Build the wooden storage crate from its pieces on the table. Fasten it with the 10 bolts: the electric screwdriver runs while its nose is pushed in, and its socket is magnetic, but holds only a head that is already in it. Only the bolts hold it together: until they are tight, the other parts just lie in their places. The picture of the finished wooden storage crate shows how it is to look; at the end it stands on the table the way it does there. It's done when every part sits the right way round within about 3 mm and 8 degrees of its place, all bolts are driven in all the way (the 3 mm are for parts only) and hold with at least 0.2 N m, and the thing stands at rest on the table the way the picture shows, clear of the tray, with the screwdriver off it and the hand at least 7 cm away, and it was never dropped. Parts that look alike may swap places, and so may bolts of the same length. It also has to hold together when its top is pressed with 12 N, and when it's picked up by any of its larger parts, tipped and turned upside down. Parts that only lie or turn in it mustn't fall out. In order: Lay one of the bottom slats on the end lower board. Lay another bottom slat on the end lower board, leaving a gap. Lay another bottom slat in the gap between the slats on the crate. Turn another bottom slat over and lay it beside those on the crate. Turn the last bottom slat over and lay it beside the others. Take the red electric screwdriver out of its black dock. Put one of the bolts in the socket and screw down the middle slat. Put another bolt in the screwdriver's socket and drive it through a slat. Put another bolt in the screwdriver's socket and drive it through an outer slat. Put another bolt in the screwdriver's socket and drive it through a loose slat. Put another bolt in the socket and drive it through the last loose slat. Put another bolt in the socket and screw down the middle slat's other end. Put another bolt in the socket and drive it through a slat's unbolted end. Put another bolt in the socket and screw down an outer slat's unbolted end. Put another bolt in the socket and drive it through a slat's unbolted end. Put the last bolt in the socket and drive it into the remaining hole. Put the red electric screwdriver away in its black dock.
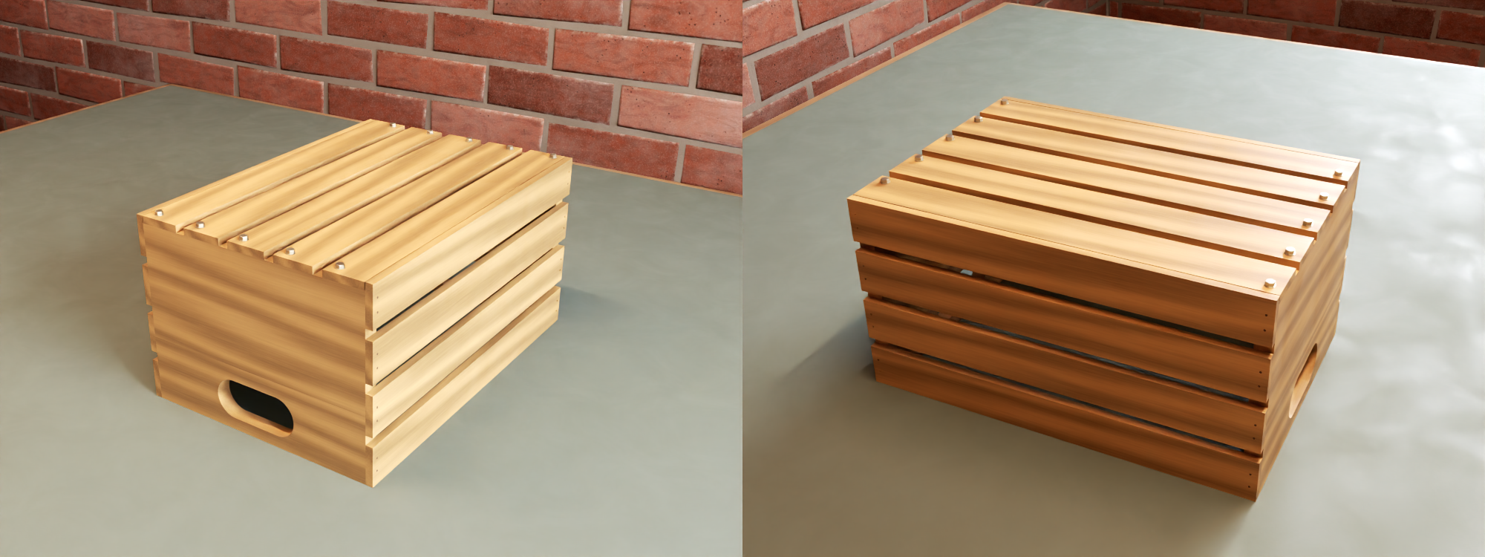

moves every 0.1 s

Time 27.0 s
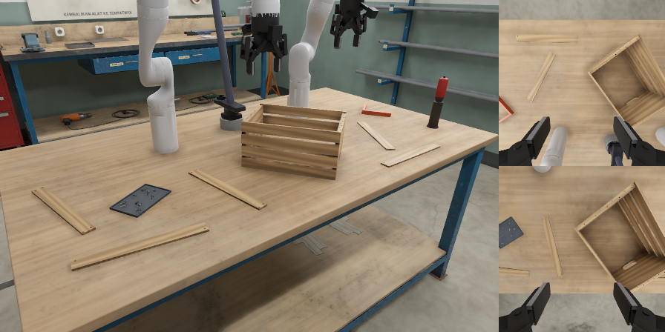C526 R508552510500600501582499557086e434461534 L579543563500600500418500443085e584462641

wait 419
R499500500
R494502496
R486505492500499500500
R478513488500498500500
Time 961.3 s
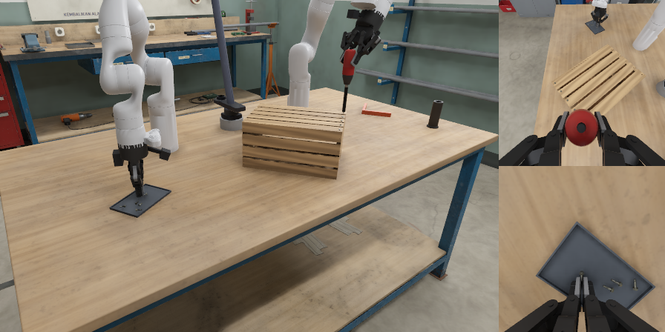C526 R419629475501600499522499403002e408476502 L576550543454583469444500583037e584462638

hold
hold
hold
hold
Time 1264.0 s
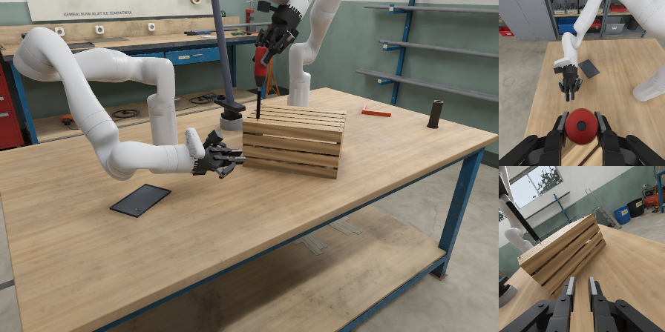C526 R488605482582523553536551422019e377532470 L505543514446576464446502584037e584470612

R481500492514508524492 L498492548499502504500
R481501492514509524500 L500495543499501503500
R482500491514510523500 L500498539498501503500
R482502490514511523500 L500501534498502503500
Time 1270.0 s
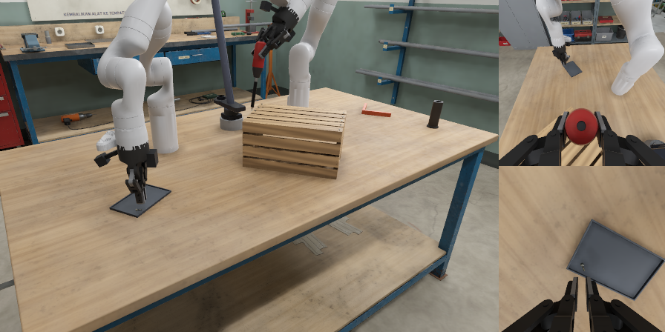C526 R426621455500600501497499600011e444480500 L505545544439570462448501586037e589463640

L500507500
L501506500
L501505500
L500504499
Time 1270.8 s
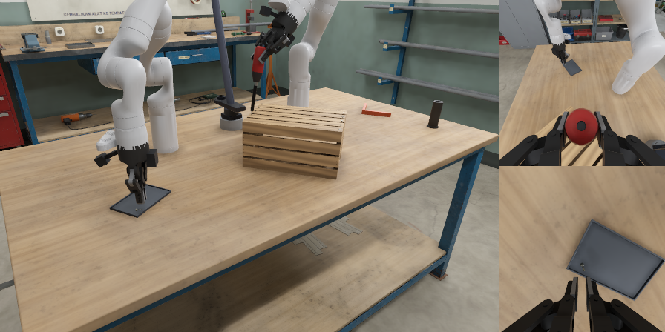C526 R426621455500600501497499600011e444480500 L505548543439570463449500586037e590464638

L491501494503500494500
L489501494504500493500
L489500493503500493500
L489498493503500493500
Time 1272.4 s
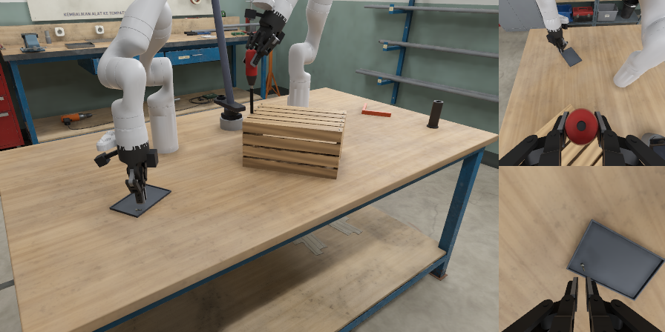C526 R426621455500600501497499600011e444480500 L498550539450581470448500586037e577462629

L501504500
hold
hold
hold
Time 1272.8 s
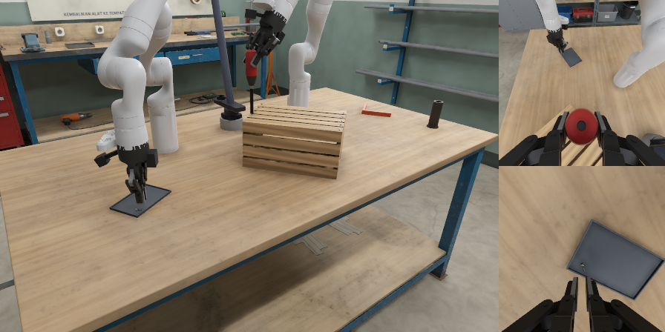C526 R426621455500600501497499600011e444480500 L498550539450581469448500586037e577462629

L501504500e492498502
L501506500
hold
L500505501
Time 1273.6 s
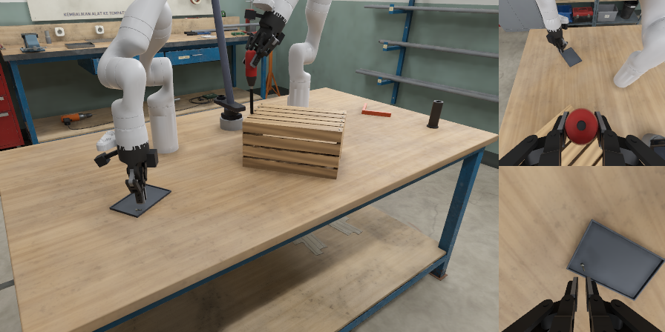C526 R426621455500600501497499600011e444480500 L498550539450581470449500586037e575462629

hold
hold
hold
hold
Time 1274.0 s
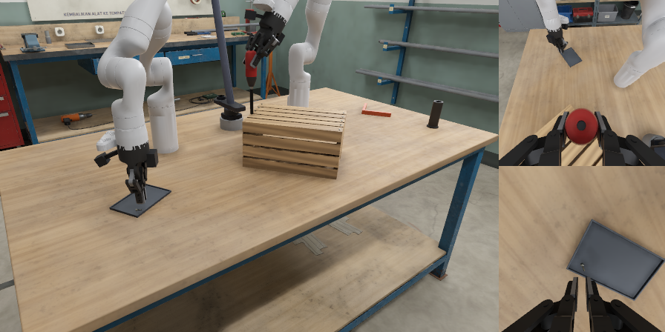C526 R426621455500600501497499600011e444480500 L498551539450581470448500586037e575462629

hold
L501506500
hold
hold
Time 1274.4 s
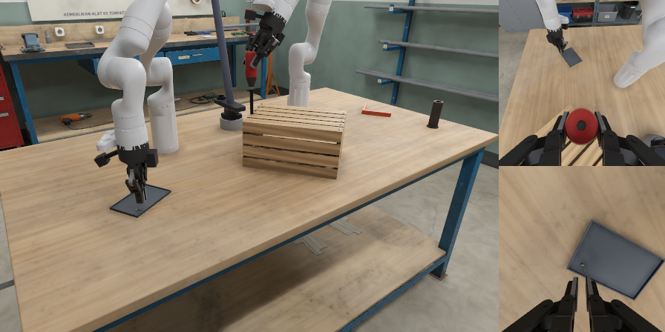C526 R426621455500600501497499600011e444480500 L498551539450581469448500586037e575462629

hold
L502506501
hold
hold
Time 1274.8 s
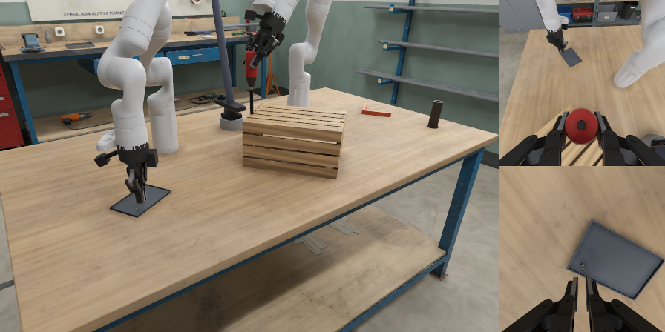C526 R426621455500600501497499600011e444480500 L498551539449581469448500586037e576462629

hold
hold
L501506500
hold
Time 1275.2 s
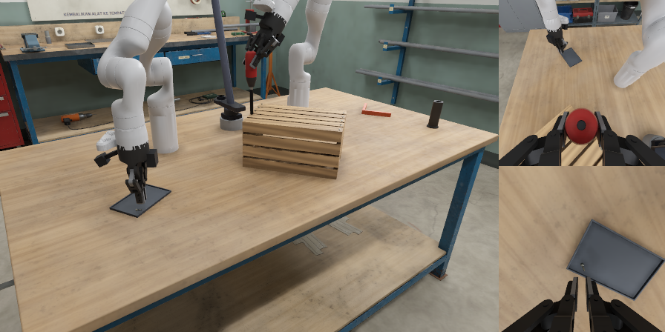C526 R426621455500600501497499600011e444480500 L498551539449581469448500586037e576462629

L502506501
L502506501
hold
hold
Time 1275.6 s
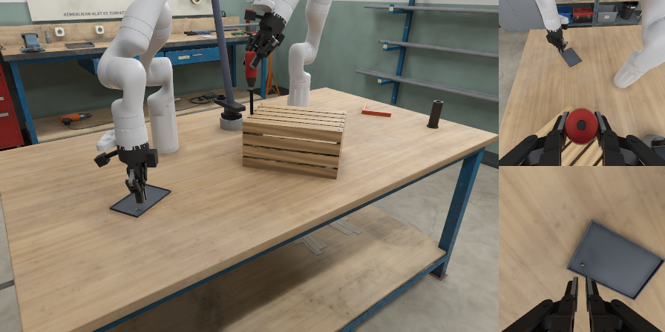C526 R426621455500600501497499600011e444480500 L498551539449580469448500586037e576462629

hold
L502506501
hold
hold
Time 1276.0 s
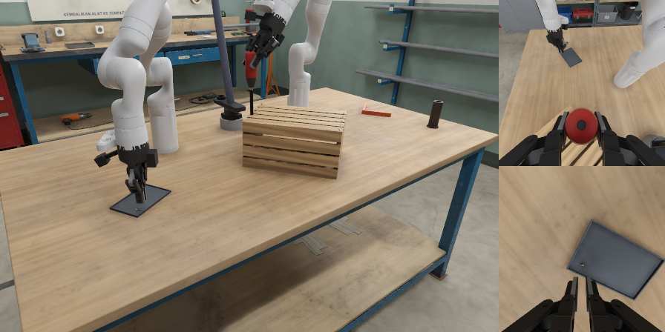C526 R426621455500600501497499600011e444480500 L498551539449580469448500586037e576462629

L502507501
hold
hold
hold
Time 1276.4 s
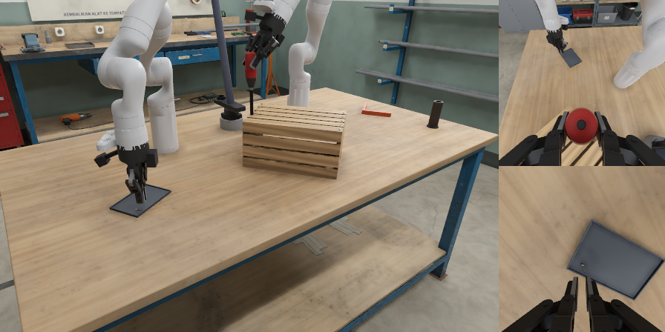C526 R426621455500600501497499600011e444480500 L498551539449580469449500586037e576462629

hold
hold
hold
hold
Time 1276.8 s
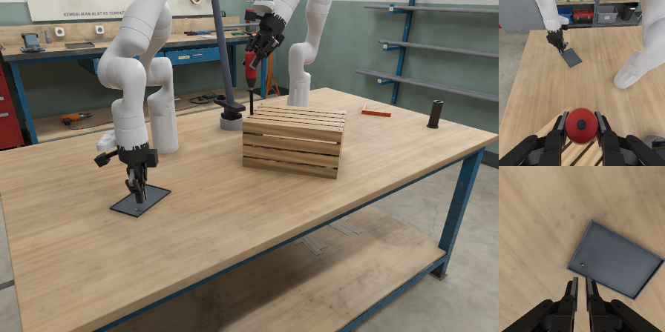C526 R426621455500600501497499600011e444480500 L498551539449580469448500586037e576462629

L503507501
hold
hold
hold
hold
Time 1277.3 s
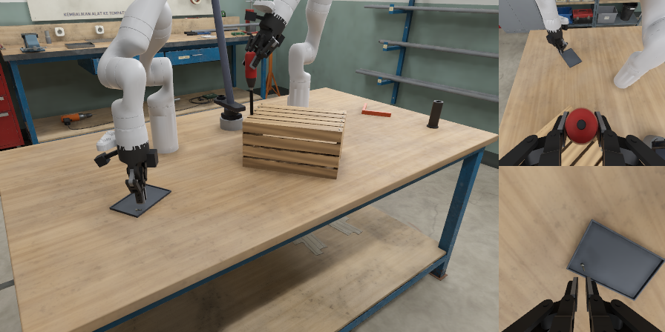C526 R426621455500600501497499600011e444480500 L498551539449580469448500586037e576462629

hold
hold
hold
hold
hold
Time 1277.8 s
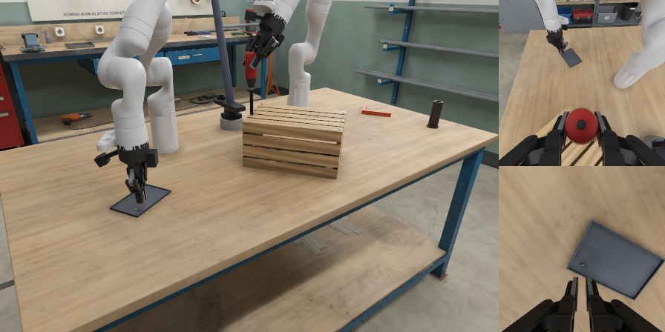C526 R426621455500600501497499600011e444480500 L498551539449580469448500586037e576462629

hold
hold
hold
hold
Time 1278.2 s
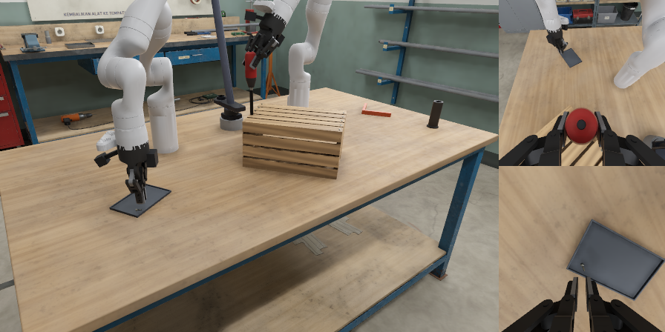C526 R426621455500600501497499600011e444480500 L498551539449580469448500586037e576462629

hold
hold
hold
hold
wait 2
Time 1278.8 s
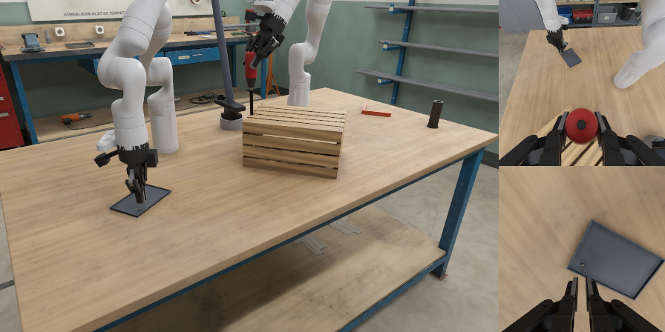C526 R426621455500600501497499600011e444480500 L498551539449580469448500586037e576462629

hold
hold
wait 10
R500501500500500500504
R497504500500498500500
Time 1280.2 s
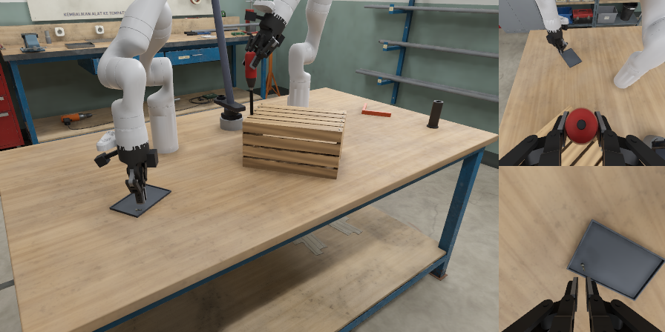C526 R426622455500600500497500600012e444480500 L498551539449580469448500586037e576462629

R493508500501497500500
R490511500501496500500
R491511500500496500500
R494509500
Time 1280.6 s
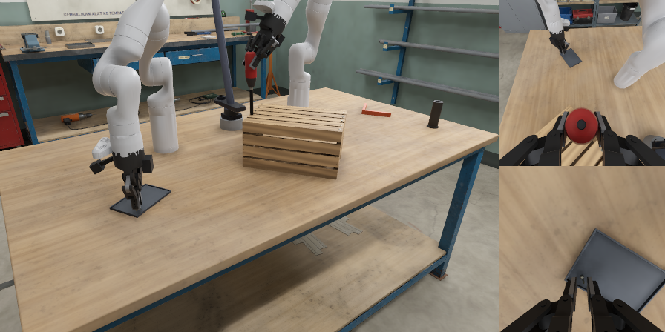C526 R422626455499600501492499600015e441482496 L498551539449580469448500586037e576462629

R498507500
R500506500500499500500
R499504501
R501502502
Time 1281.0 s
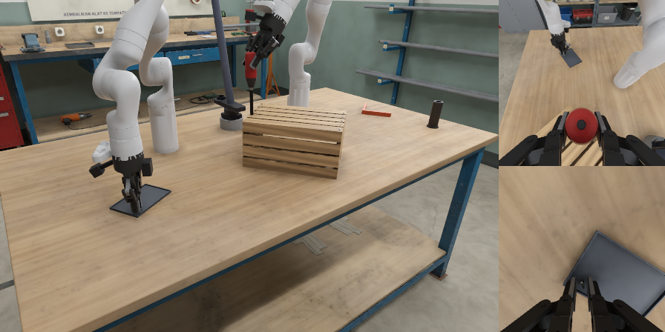C526 R422628455499600501491499600015e440483495 L498551539449580469448500586037e576462629

R503501505
R504501507
R505501508
R504501508
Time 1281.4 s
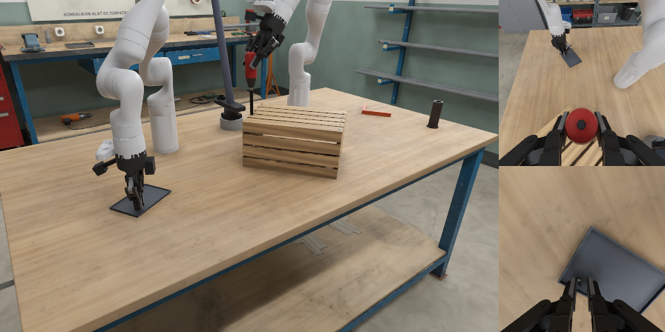C526 R423628458499600501491499600015e441482496 L498551539449580469448500586037e576462629

R504501507
R503498505
R502494502500501500496
R503490497500508500500
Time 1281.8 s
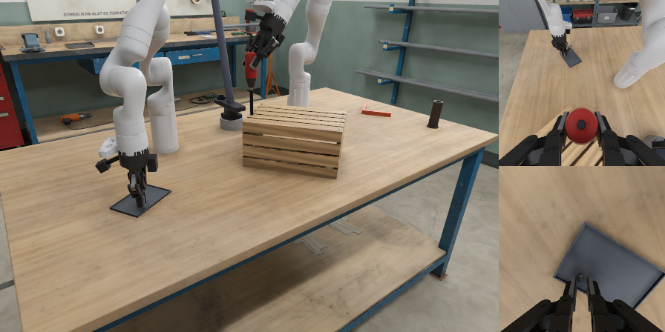C526 R424626459499600501493499600011e442481498 L498551539449580469448500586037e576462629

R506487496500518500500 L502508501
R509486496500523500500
R508486496500524500500
R506491497500517500500
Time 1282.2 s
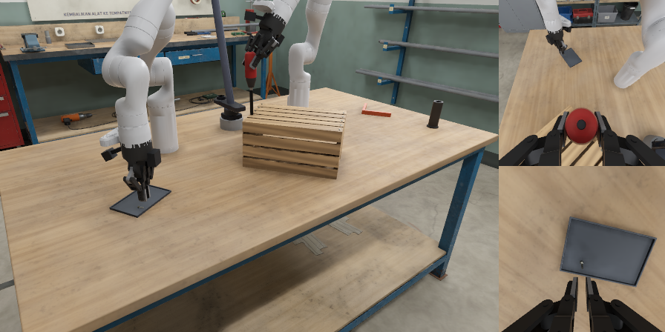C526 R427620458500600501525499597011e448480502 L498551539449580469448500586037e576462629

hold
R501500500
hold
hold
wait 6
